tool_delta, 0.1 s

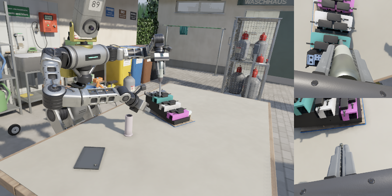R 29 407 1005, 58 57 58, 70 2 -72, 2. L 105 248 1244, 15 96 -24, -86 0 -52, 34. Base. Camera 526, 2 32 95, 100 -7 0

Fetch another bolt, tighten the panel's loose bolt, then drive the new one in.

R500499502500501498499 L500500499500500500490 B500500500
